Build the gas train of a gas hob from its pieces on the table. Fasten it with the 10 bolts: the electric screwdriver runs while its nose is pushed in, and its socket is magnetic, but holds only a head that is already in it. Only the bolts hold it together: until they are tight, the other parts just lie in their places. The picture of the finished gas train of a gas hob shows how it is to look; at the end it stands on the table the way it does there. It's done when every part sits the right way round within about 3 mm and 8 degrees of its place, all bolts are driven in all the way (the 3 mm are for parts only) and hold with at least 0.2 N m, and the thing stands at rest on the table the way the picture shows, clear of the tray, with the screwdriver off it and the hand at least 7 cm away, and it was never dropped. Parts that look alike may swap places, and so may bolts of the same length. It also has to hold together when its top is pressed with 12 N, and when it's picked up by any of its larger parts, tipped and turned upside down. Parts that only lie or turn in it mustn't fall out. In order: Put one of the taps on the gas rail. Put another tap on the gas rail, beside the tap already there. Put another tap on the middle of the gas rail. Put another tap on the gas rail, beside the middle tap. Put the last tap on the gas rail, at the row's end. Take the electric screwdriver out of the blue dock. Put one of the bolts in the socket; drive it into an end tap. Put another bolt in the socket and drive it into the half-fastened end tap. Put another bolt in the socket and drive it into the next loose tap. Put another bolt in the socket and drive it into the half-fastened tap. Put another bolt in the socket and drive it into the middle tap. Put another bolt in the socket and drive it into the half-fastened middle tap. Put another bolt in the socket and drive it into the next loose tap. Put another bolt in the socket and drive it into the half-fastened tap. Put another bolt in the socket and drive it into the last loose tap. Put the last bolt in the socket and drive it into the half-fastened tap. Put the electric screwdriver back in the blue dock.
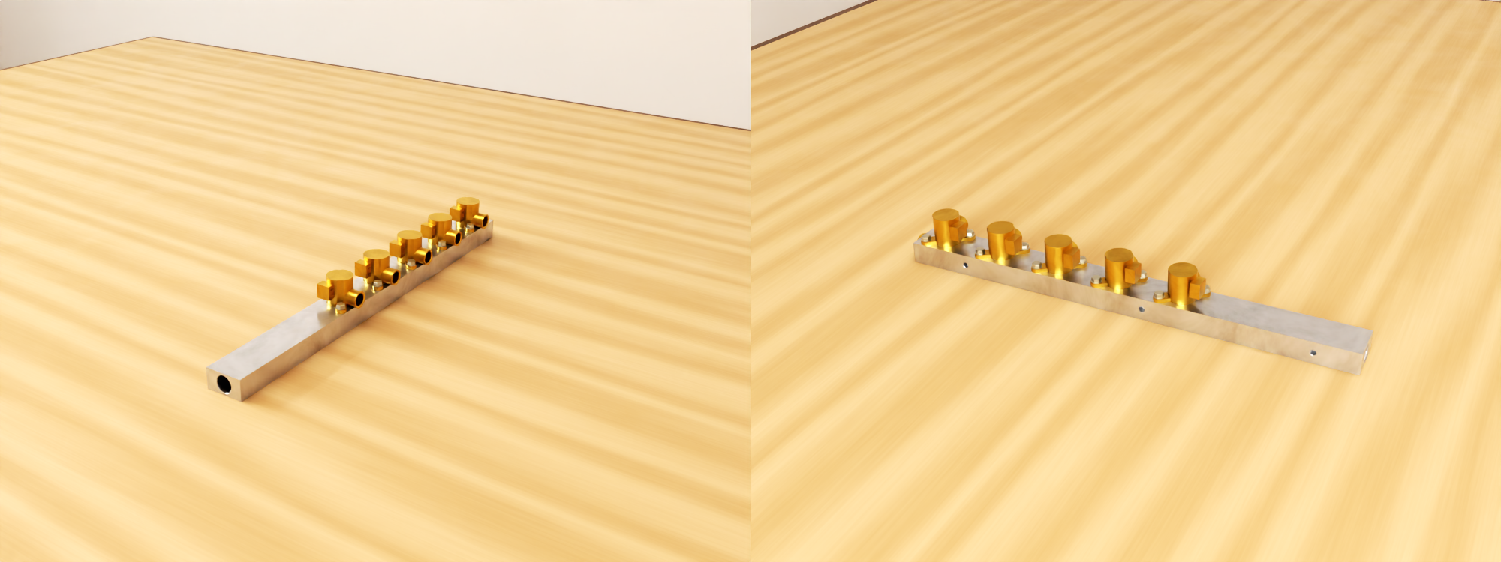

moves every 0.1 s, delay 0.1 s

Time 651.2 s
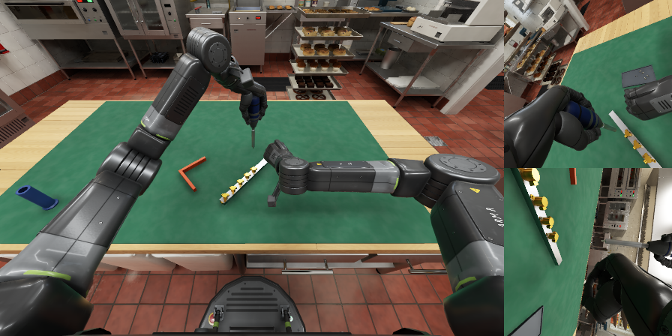C550 R527607352548566558426495567000t517543606i519551608m507545564r490542557l478542552e599565293 L498572361500600503422502437025t519474624i523433625m506436625r490457556l478458550e429569304 E500546

R494500502476501524500i502489492 L483532471500506500500
R487499505476500524500e505493498 L484530472500506500500
R487500506476500525500m500500501 L485530474499506500500
R487500506475501525500 L486529477499505500500
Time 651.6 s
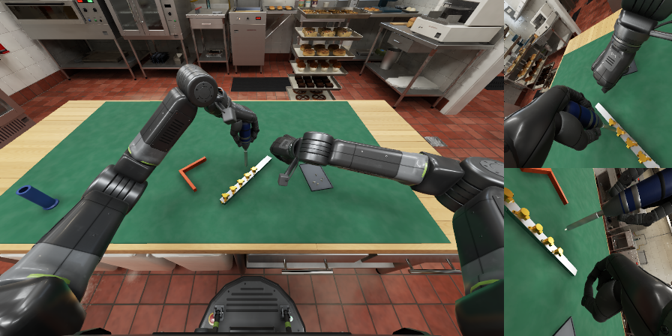C550 R526609352523592531428494569000t517543606i520551608m507544565r490542558l478541553e605562289 L491586350501600504417503444025t519474624i523433625m506436625r490457556l478458550e419581298 E500546

R487502505475501525500 L489526482500504500500
R486503505476501525500 L493522488500503500500
R487504505476501525500 L497518494
R486504505475500525500 L499512497
